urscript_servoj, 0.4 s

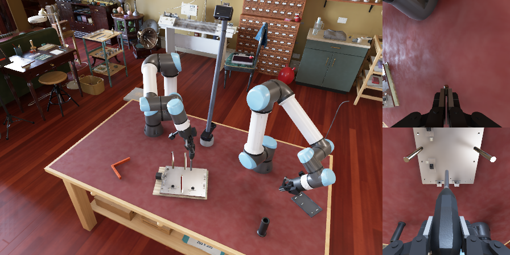R joints 33 8 91 102 72 -76, 412 62 308, -11 30 -95, -94 -34 0, 32. L joints -65 -2 126 86 85 -74, 302 579 117, -16 -58 -80, 6 80 -60, 2. Camera 1371 488 1252, -72 -33 -61, -42 91 2
servoj([0.5822, 0.1310, 1.5841, 1.7879, 1.2532, -1.3198]) # right
rq_move(160) # right
servoj([-1.1394, -0.0375, 2.1971, 1.4994, 1.4761, -1.2875]) # left
rq_move(250) # left

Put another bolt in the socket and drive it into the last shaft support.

servoj([0.7352, 0.2209, 1.4494, 1.8032, 1.2559, -1.1573]) # right
rq_move(189) # right
servoj([-1.0041, 0.0254, 2.1631, 1.3370, 1.4318, -1.0028]) # left
rq_move(255) # left
